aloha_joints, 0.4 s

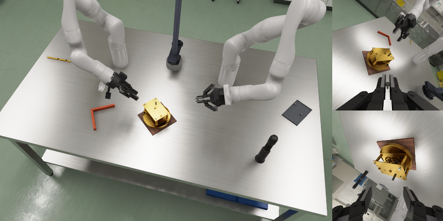R joints -25 32 -30 125 -59 42 -3, 404 -108 179, 2 77 -63, -79 -37 -48, 60. L joints -53 36 -37 120 -43 60 101, 385 220 222, 0 -87 -49, -78 -30 54, 7. Camera 1139 257 1235, -54 -15 -83, -25 97 -1
[-0.917, 0.636, -0.643, 2.100, -0.743, 1.053, 1.761, 0.08, -0.436, 0.564, -0.521, 2.175, -1.036, 0.737, -0.052, 0.71]

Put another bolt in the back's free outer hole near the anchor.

[-0.852, 0.829, -0.772, 2.141, -0.846, 0.830, 2.108, 0.00, -0.436, 0.564, -0.521, 2.175, -1.036, 0.737, -0.051, 0.71]
